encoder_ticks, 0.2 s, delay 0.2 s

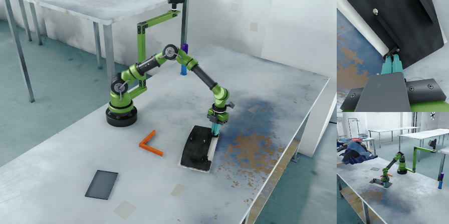R joints -42 52 -35 78 9 70 81, 483 167 31, 0 -5 -100, -99 14 -1, 6. Camera 996 -1009 1005, -47 68 -56, 81 58 3
1575,2644,1650,2939,2155,2842,2974,6

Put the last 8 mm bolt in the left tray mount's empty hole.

1576,2646,1651,2942,2157,2838,2973,0
